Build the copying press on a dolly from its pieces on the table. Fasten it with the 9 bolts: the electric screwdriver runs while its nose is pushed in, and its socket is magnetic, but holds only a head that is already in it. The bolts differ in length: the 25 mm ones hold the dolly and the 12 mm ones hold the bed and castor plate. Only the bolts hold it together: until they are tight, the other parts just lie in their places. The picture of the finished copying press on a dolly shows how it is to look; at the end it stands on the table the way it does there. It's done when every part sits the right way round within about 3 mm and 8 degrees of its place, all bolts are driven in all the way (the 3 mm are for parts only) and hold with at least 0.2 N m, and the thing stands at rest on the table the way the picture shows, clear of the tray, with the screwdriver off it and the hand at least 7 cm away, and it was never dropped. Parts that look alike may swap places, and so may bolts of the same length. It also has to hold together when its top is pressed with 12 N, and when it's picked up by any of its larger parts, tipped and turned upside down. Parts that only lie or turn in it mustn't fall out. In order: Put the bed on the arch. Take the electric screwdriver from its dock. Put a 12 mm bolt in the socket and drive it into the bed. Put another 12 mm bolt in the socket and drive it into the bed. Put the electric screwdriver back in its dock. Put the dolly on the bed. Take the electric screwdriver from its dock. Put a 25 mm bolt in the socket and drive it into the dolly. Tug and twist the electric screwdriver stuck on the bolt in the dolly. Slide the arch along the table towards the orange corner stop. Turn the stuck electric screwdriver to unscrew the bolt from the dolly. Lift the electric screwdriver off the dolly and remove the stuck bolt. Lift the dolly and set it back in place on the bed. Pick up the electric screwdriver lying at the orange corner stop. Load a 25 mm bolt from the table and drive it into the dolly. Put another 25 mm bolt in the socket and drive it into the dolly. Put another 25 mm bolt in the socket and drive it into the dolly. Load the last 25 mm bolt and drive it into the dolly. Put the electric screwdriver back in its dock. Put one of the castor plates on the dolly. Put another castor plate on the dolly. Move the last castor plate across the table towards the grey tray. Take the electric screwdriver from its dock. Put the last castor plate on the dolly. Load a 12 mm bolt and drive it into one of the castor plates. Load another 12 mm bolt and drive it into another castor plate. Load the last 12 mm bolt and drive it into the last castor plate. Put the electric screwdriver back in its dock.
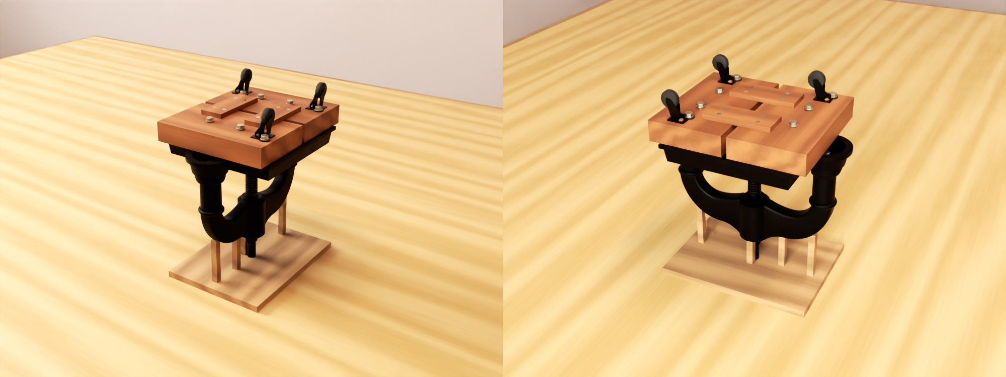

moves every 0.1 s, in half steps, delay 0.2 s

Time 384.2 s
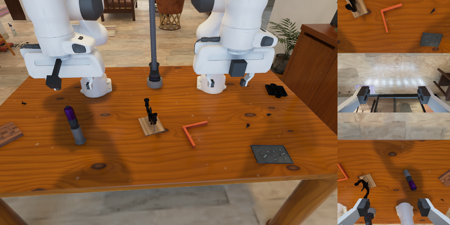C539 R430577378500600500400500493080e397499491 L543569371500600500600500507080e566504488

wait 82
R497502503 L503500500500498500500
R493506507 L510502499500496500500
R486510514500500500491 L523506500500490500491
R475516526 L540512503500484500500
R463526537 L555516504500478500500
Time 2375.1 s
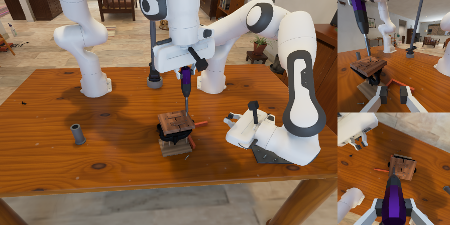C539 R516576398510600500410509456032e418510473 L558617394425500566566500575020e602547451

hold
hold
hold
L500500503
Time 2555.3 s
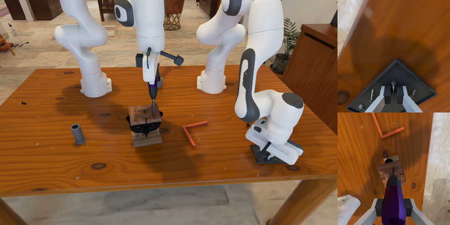C539 R487587409500600499496499400032e406500491 L604662383500600500433500574009e578527457

hold
hold
hold
hold
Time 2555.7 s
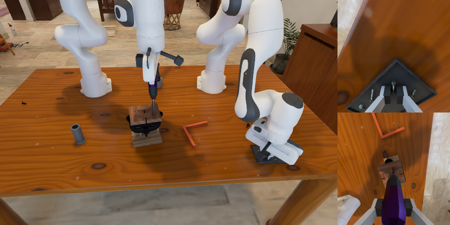C539 R487587409500600499496499400032e406500491 L604662383500600500433500574009e578527457

hold
hold
hold
hold
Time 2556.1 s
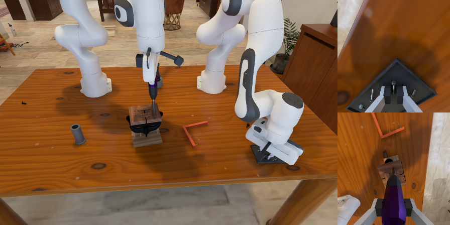C539 R487587409500600499496499400032e406500491 L604662383500600500433500574009e578527457

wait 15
R499504501 L500500500500500500496
R500498500
R500492500
R500490500 L500500500500500500497
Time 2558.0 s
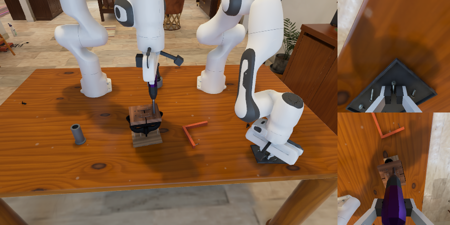C539 R487586409500600499496499400032e406500492 L604662383500600500433500574002e578527457

R500488500
hold
hold
R500502500
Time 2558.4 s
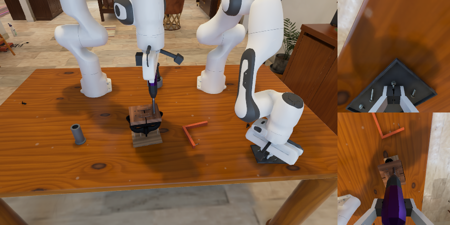C539 R487585409500600499496499400032e406500492 L604662383500600500433500574001e578527457

L500498500
R500502497 L500494500
L500488500e487494504
R501498499 L500482500
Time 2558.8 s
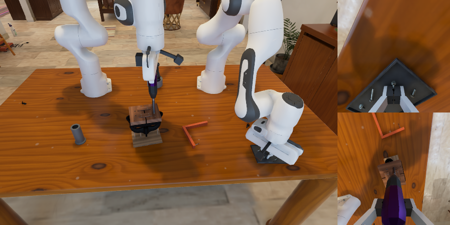C539 R487586409500600499496499400032e406500492 L604661383500600500433501574001e578527457

R501496501 L499478499
R501498504 L500482500
L497488500
R499498501
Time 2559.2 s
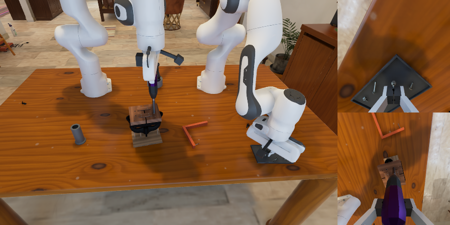C539 R487586409500600499496499400032e406500492 L604657382500600499433501574001e576524459

R497498500
hold
R499498499
hold
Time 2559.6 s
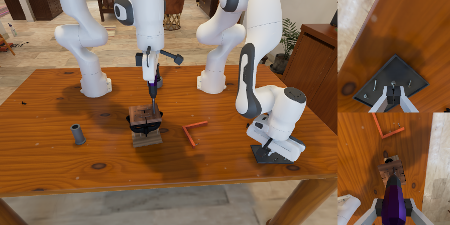C539 R487586409500600499496499400032e406500492 L604657383500600500433500574001e576524459

R500500500
R500502500
R500504500
R500508500
R501510501
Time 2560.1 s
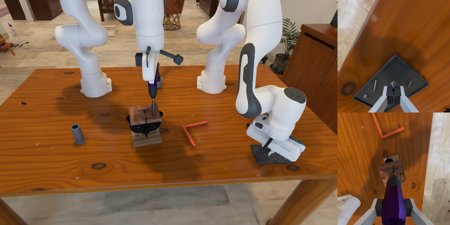C539 R487586409500600499496499400032e406500492 L604657383500600500433500574001e576524459

hold
hold
R500504500
R500506500
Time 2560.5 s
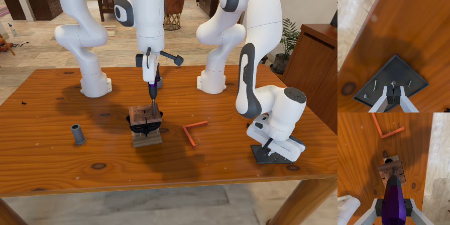C539 R487586409500600499496499400032e406500492 L604657383500600500433500574001e576524459

hold
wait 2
R499506501
hold
hold
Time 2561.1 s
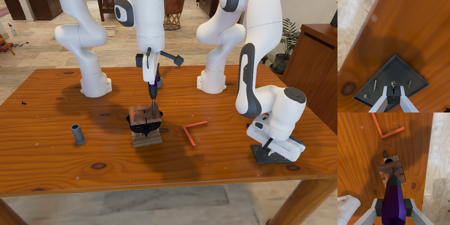C539 R487587409500600499496499400032e406500492 L604657383500600500433500574001e576524459

R500506500
hold
hold
hold
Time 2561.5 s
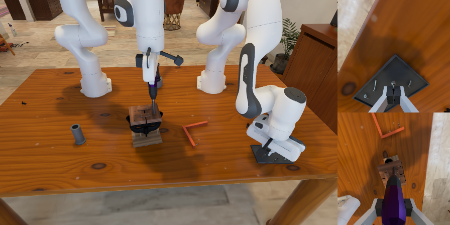C539 R487587409500600499496499400032e406500492 L604657383500600500433500574001e576524459

hold
hold
hold
hold
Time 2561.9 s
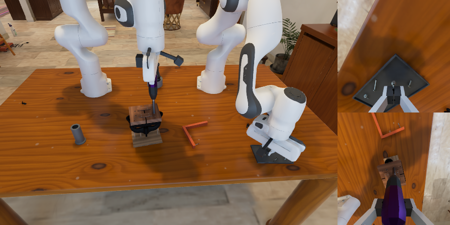C539 R487587409500600499496499400032e406500492 L604657383500600500433500574001e576524459

hold
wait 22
R499500501 L500494500499500501500
R499492501 L497488500499502504500
R499490501 L492480500500504508500
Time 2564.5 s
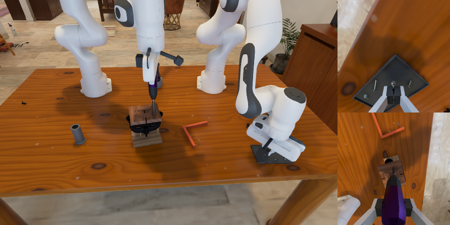C539 R487587409500600499496499400032e406500492 L604657383500600500433500574001e576524459

R500486500 L483476506500506514500
L476468510500508520500
R501496499 L468462513500512525500
R500502500 L459460513499514530500
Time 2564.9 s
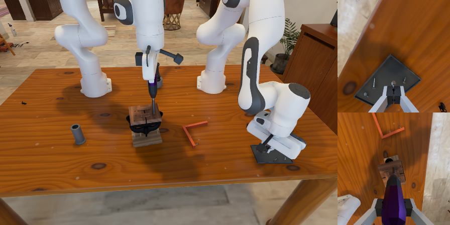C539 R487585409501600499496499400032e406500493 L602652384493600499436496577001e577521462

R500504500 L453464513496514533500
L448468516496514533500
R500500500 L445468516497514534500
R500500500 L445470516496514535500
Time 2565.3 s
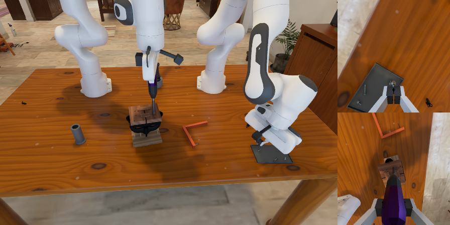C539 R487586409500600500496500400032e406500492 L592644386472596499446485583001e581516468

R500504500 L445472519495514534500
R500506500 L442474519492514534500
R500508500 L441474517492512534500
R500508500 L444476517492512534500
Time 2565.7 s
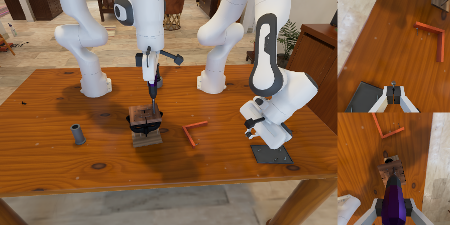C539 R487586409500600499496500400032e406500492 L580638390449586500460477589001e584513473

L442478519492512534500
L442480519492512534500
R499506501 L439480516490510535500
L442478516489510534500
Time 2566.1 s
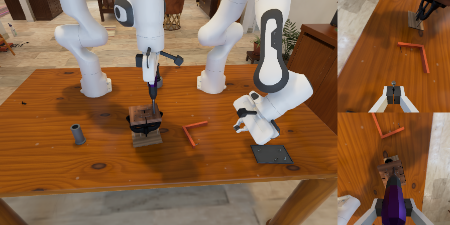C539 R487586409500600499496499400032e406500492 L566633395428570500476475594001e585512476

L442478516489510534500
L442478516489508534500
L439480516489506534500
R500506500 L441480514486506534500
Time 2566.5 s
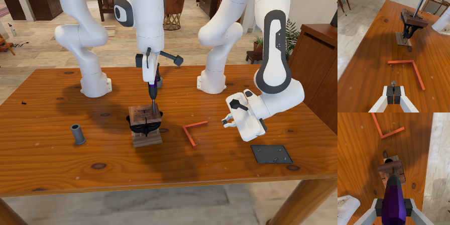C539 R487587409501600499496499400032e406500492 L554628398414550501489479597001e586512475

L442480513486506534500
L442480513486506534500
L441478514487504533500
R500506500 L441480514487502533500
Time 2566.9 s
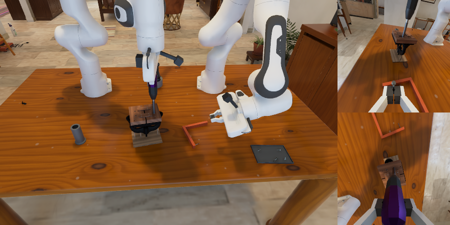C539 R487587409500600499496499400032e406500492 L542624401405531501497487599001e587513474

L442482513487502530500
L446484509489502526500
L452486506492502520500
L459490504494500514500
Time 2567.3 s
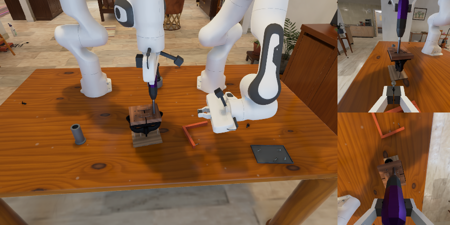C539 R487587409500600499496500400032e406500491 L530620403400509501501497600001e588516471

L467492504497500509500
L479494502
L489496500
L496498499
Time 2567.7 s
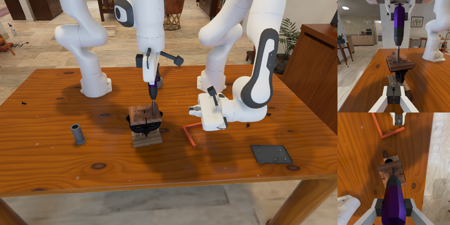C539 R487587409500600499496499400032e406500491 L522618404400500501501500600001e588518468

hold
hold
hold
hold
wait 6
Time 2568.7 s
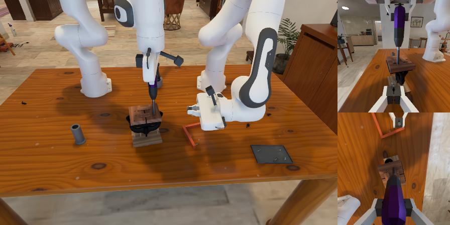C539 R487587409500600499496499400032e406500491 L521617404400500501501500600001e587517468

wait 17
R499506501
hold
R500508500
R500508500
hold
hold
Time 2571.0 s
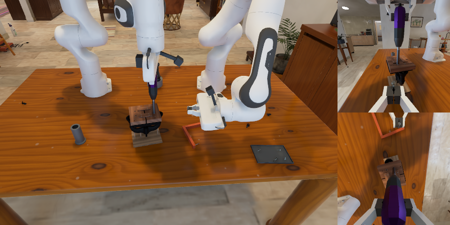C539 R487587409500600499496500400032e406500491 L521617404400500501501500600001e587517468

hold
hold
R500508500
hold
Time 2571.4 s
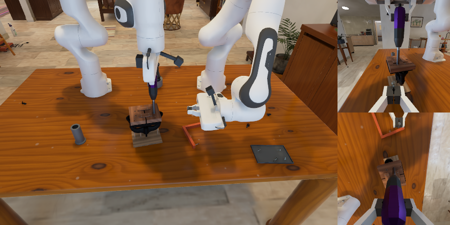C539 R487587409500600499496499400032e406500491 L521617404400500501501500600001e587517468

R499508501
R499508501
hold
hold
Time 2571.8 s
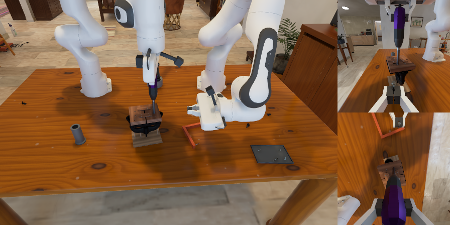C539 R487587409500600499496499400032e406500491 L521617404400500501501500600001e587517468

hold
hold
hold
R499508501
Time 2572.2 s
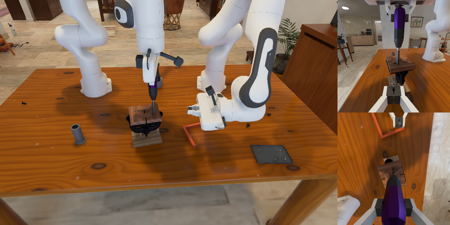C539 R487587409500600499496499400032e406500491 L521617404400500501501500600001e587517468

hold
hold
R500508500
hold
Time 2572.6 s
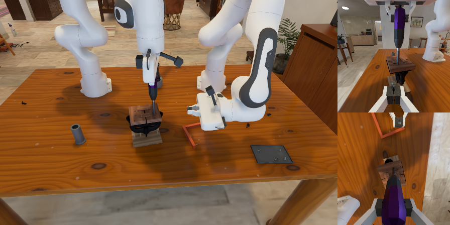C539 R487588409500600499496499400032e406500491 L521617404400500501501500600001e587517468

hold
hold
hold
hold
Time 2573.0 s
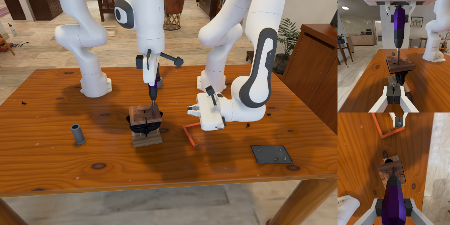C539 R487588409500600499496499400032e406500491 L521617404400500501501500600001e587517468

hold
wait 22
R499504501
R499500501
R499494501
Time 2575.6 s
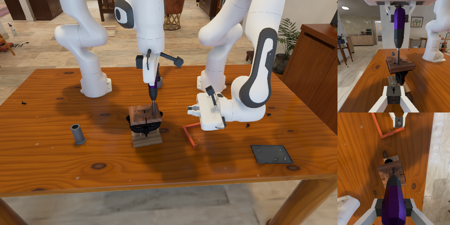C539 R487588409500600499496499400032e406500491 L521617404400500501501500600001e587517468

R499490501
R500486500
R500484500
hold
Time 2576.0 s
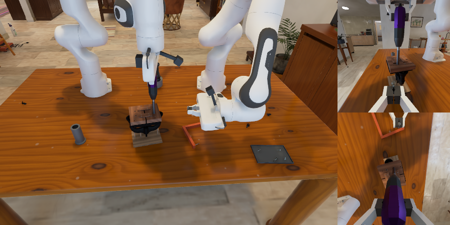C539 R487586409501600499496499400032e406500492 L521617404400500501501500600001e587517468

hold
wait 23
R501494501
R503488500
R510476499
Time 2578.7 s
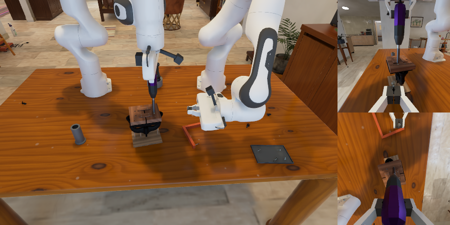C539 R487585409500600500496500400032e406500492 L521617404400500501501500600001e587517468

R517466497
R530456496
R544448493
R555446493
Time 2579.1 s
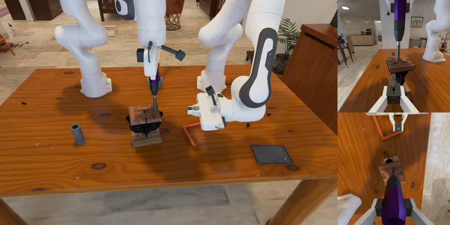C539 R489581409500600499496500400032e406500492 L521617404400500501501500600001e587517468

R562450491
R569458490
R575466490
R573480491
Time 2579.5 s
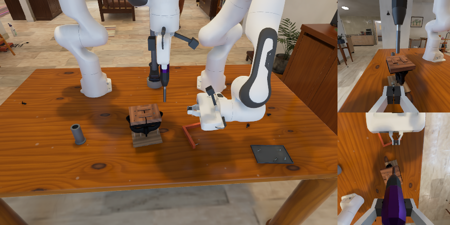C539 R502569407500600499496499400032e410504482 L521617404400500501501500600001e587517468

R565496491
R552508493
R540514494
R524514498
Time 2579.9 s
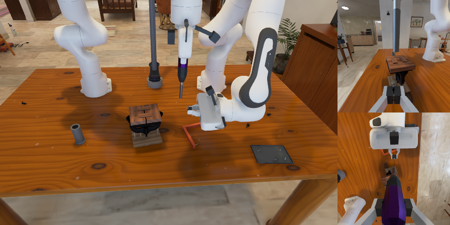C539 R515565405500600500496500400032e415509473 L521617404400500501501500600001e587517468

R511512500
R504506499
hold
R500498500
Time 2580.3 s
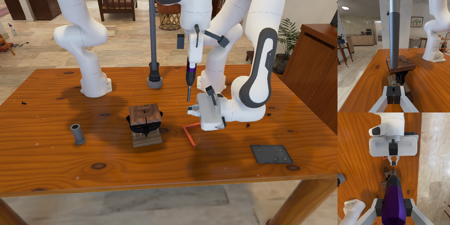C539 R521568405500600499496499400032e419512469 L521617404400500501501500600001e587517468

hold
hold
hold
hold
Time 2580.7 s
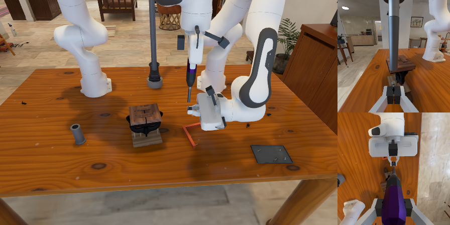C539 R521569405500600499496499400032e419512469 L521617404400500501501500600001e587517468

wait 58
L500500500500500500509
hold
hold
hold
hold
hold
hold
hold
hold
hold
hold
hold
hold
hold
hold
hold
hold
R500500500
R500504500
R501508501
